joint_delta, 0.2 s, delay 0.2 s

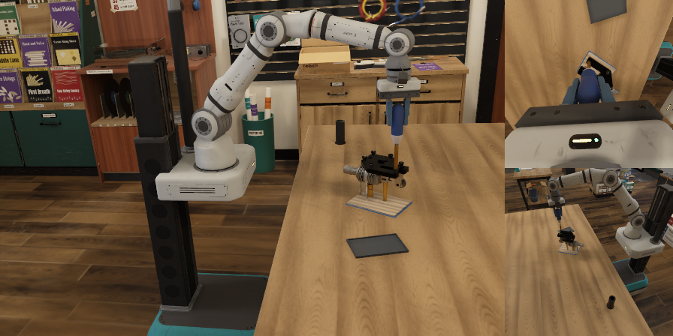R joints 16 35 68 0 77 -112, 665 -172 308, 1 -1 -100, -99 -12 -1, 34. Torso joints 455. Base. Camera 529 -1617 758, -19 91 -38, 98 18 -7

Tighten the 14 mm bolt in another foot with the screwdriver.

R499502505496494502467
